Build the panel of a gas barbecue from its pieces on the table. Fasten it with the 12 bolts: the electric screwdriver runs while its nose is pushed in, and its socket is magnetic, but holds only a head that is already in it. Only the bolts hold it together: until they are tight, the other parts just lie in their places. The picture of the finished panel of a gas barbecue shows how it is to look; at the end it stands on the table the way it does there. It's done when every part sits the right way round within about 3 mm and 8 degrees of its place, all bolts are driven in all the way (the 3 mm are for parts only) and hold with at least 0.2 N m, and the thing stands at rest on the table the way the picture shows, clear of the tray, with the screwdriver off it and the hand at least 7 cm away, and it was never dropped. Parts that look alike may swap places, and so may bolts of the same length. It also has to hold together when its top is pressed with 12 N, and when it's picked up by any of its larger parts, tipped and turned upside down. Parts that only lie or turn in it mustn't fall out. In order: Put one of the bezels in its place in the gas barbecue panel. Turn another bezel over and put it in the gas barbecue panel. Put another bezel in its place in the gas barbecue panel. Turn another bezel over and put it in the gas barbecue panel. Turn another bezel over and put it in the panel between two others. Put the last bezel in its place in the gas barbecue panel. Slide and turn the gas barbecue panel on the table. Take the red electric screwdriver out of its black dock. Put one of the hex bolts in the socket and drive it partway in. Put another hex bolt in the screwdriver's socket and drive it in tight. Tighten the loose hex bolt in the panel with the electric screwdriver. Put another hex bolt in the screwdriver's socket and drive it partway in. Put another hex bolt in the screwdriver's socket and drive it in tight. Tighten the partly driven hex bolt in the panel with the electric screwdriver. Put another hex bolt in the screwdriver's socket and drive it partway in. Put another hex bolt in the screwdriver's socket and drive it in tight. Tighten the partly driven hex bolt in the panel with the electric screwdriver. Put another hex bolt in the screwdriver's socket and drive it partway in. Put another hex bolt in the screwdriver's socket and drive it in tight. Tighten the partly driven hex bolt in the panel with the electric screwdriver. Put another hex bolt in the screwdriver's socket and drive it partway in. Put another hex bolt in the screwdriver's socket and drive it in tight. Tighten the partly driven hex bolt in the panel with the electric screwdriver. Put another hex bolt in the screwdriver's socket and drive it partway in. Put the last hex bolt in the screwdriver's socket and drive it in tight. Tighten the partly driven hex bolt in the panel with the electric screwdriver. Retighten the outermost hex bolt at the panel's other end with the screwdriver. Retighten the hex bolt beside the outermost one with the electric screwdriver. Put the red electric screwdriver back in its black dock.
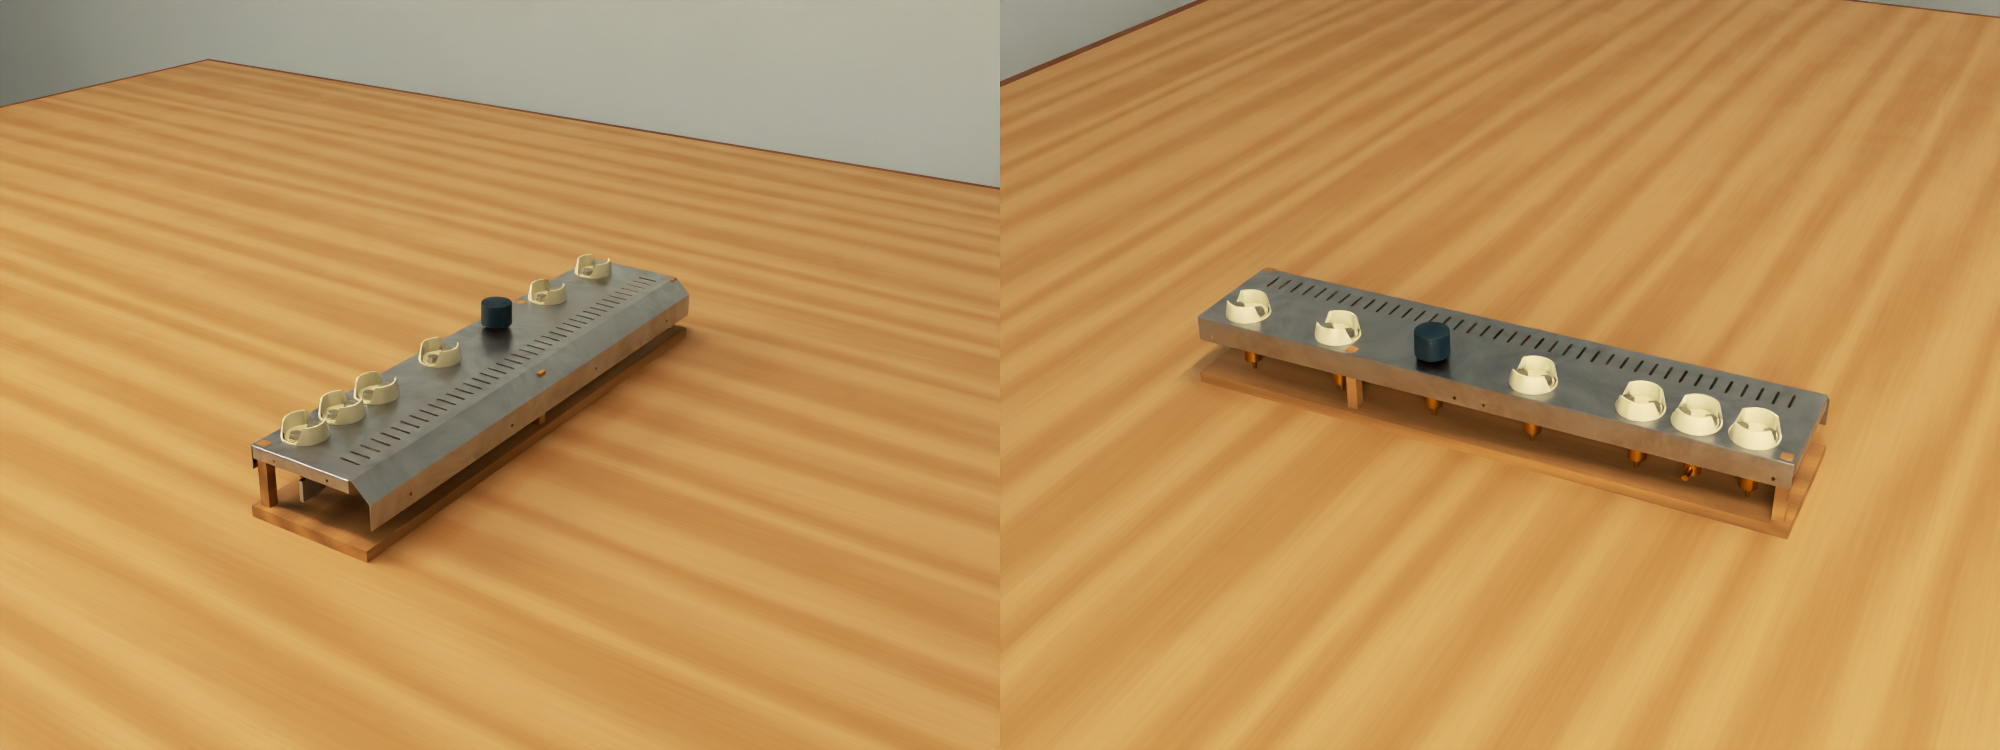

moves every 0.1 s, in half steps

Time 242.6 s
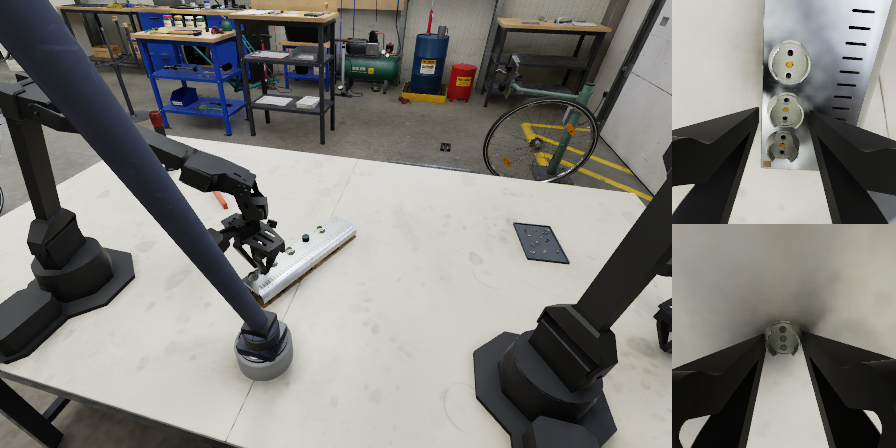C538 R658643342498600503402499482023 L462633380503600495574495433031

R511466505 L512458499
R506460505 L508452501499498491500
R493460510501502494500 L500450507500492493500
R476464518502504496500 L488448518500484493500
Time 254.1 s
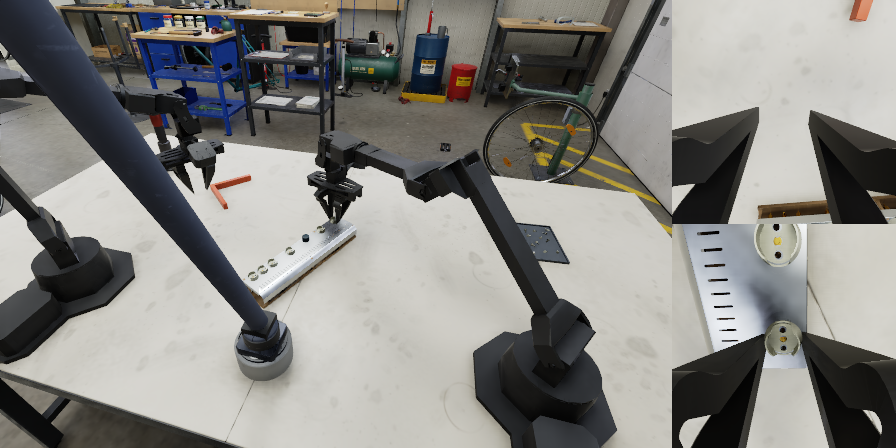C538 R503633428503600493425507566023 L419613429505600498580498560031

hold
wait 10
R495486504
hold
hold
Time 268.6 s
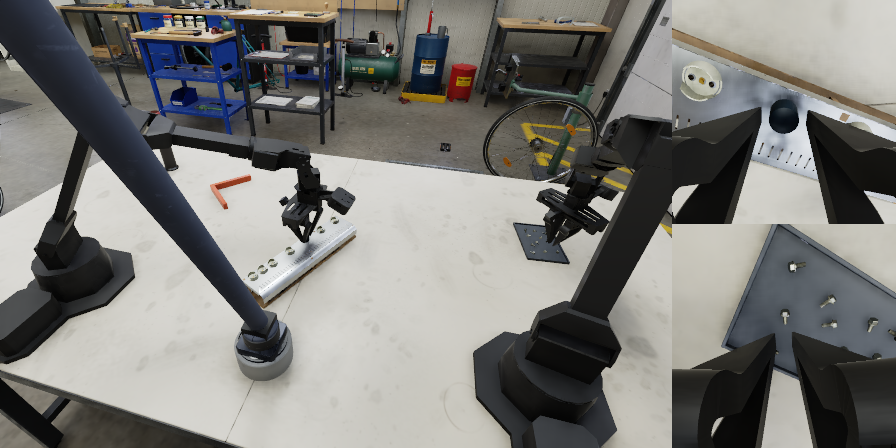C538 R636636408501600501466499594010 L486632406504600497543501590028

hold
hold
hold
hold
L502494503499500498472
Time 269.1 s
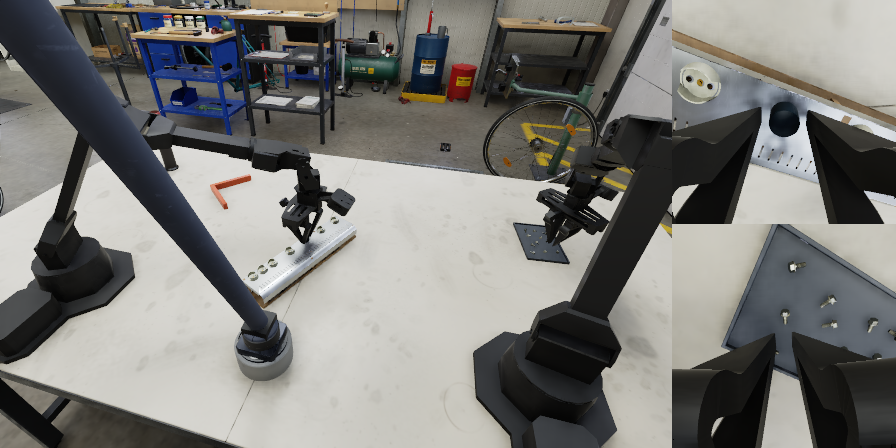C538 R636636408501600501466499594010 L486632406504600497543501590028

hold
hold
hold
hold
hold
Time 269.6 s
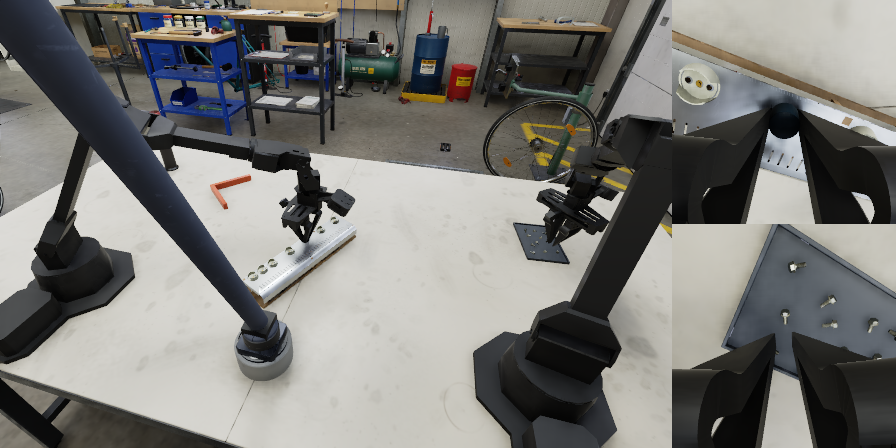C538 R636636408501600501466499594010 L486633406504600497543501590017

hold
hold
hold
hold
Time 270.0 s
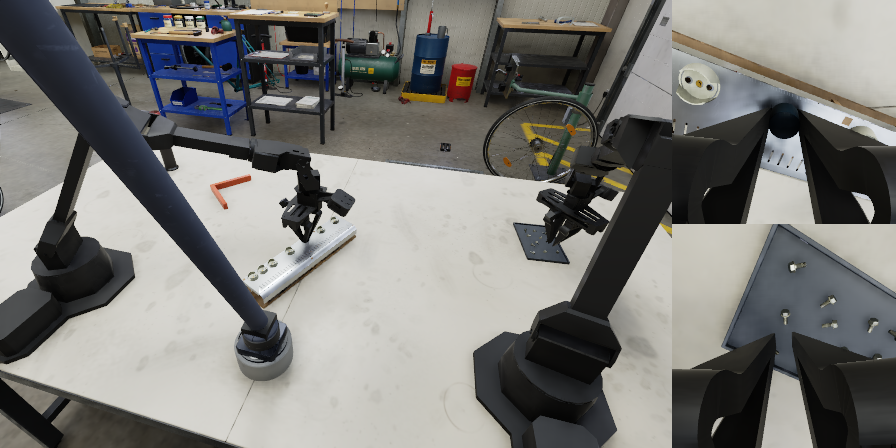C538 R636636408501600501466499594010 L486633406504600497543501590017

hold
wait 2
L505480504502498496500
L511456505503500490500
L512442503503498488500
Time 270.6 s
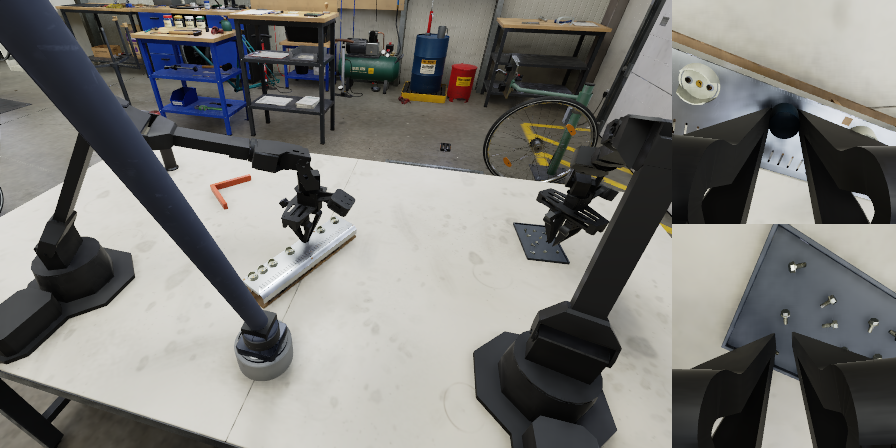C538 R636637408501600501466499594010 L486633406504600497543501590017

L508440504502496489500
L505438504501492487500
L499434506501488487500
L493434507501480487500
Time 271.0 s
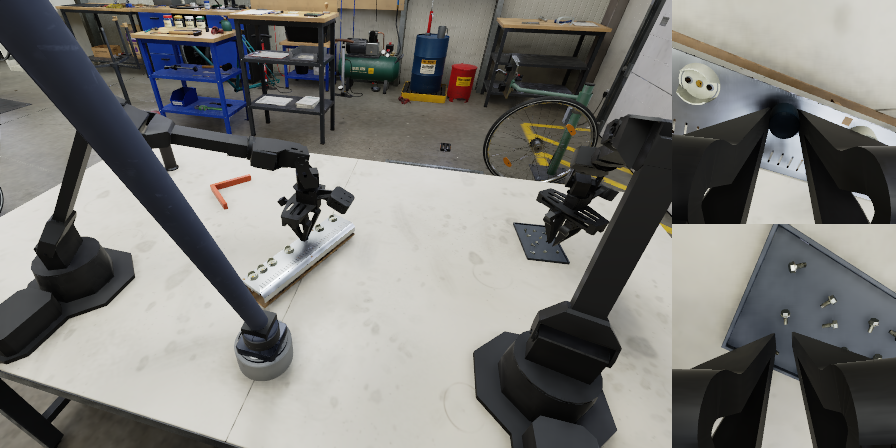C538 R636637408501600501466499594010 L485631406504600497539501592017

L484438512501472487500
L476444515502464489500
L473448517502458489500
L468454518500454490500
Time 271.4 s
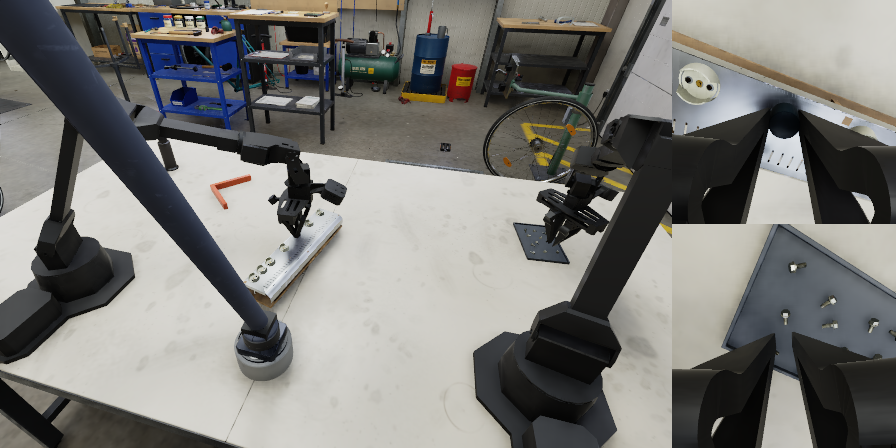C538 R636637408500600501466499594010 L481630407504600497523502597017

L466456517500452490500
L464458516500452490500
L463458514500450490500
L463460514500452490500
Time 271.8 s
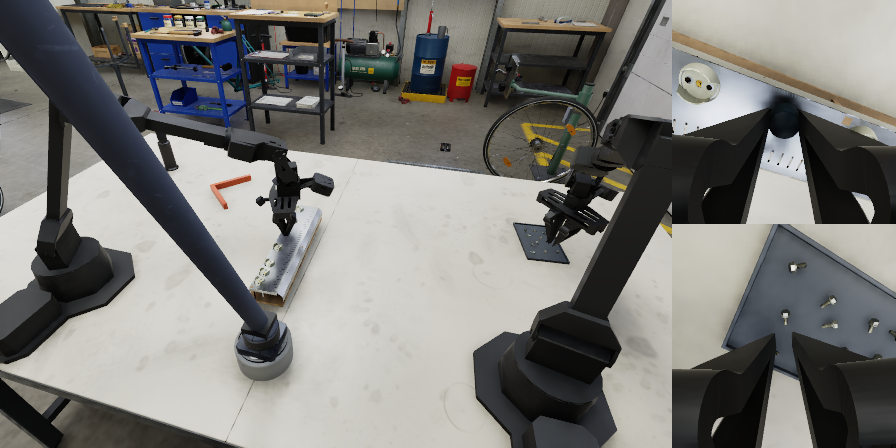C538 R636637408500600501466499594010 L473630409504600497492503600017

L465462513502452489500
L468464513502456489500
L472466513502462489500
L478468511501470492500
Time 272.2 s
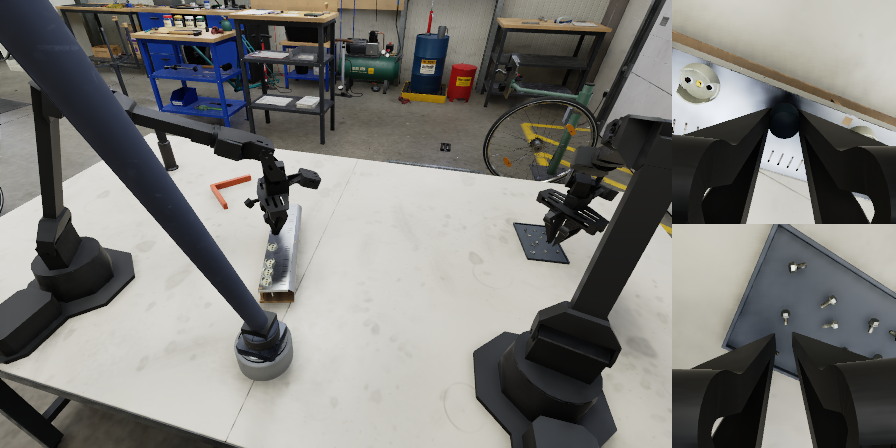C538 R636637408500600501466499594010 L466630411504600498469503595017

L485470511501476492500
L494474509503484490500
L500474507
L505476506
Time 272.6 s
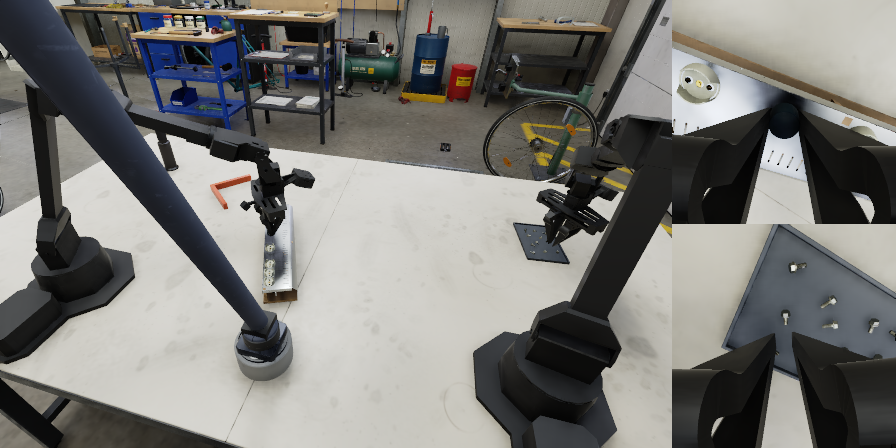C538 R636637408500600501466499594010 L464632411504600498461503592017

L506476505503498490500
L509480506
L508490504501498494500
L505496504
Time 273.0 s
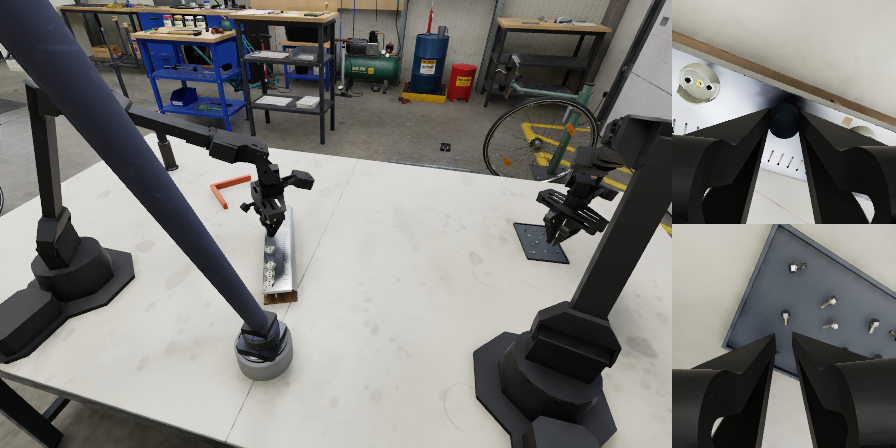C538 R636637408500600501466499594010 L464632411504600499461503592017

L504498502500498497500
L503500500499498498500
hold
hold
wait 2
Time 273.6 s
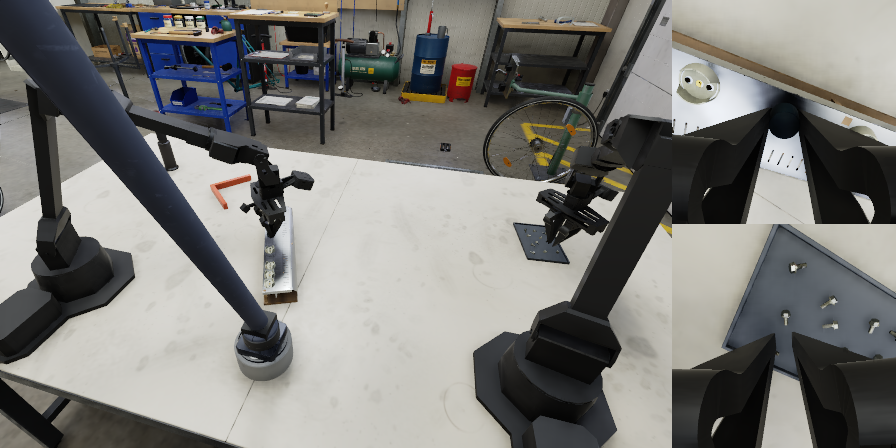C538 R636637408500600501466499594010 L464633411504600498460503592017

L504496499499500498515
hold
hold
L504492502
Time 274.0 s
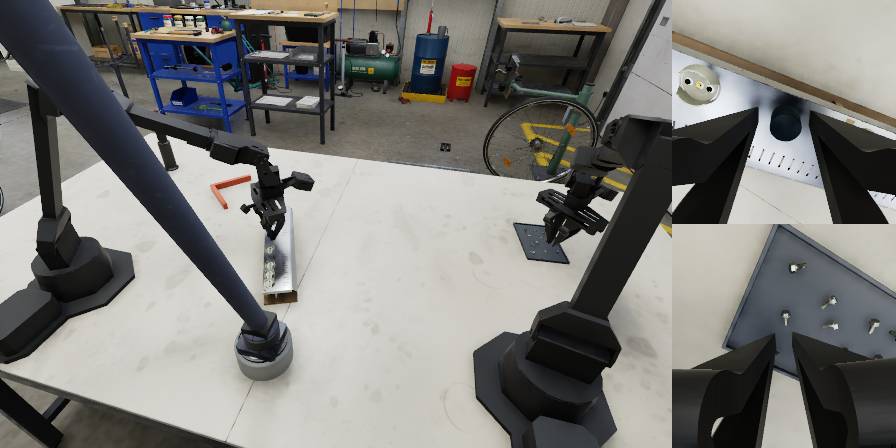C538 R636637408500600501466499594010 L464633411504600498460504592032

hold
hold
hold
hold
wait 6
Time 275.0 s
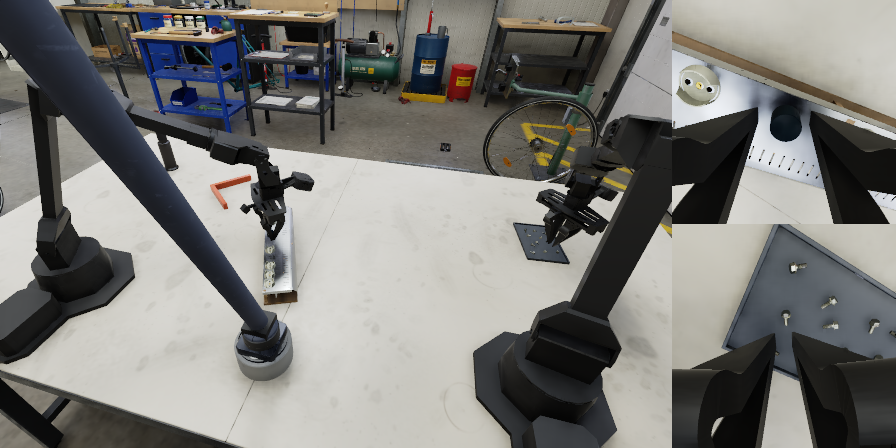C538 R636637408500600501466499594010 L464633411504600498460504592032

hold
hold
hold
hold
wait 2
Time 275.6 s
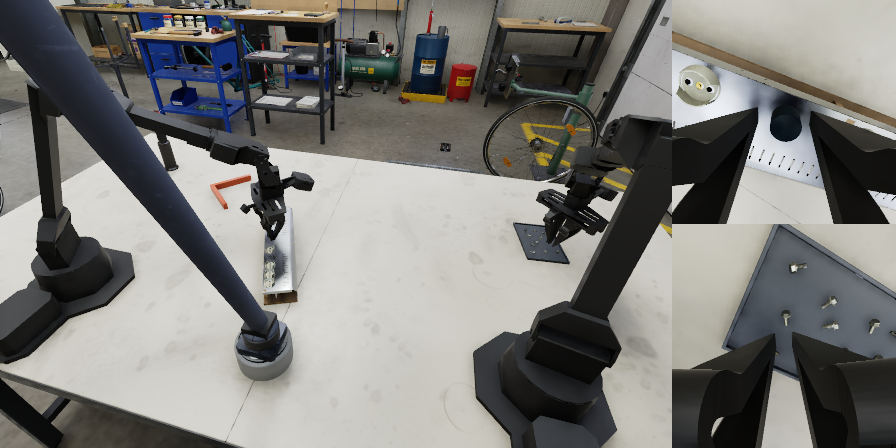C538 R636637408500600501466499594010 L464633411504600498460504592032

hold
hold
hold
hold
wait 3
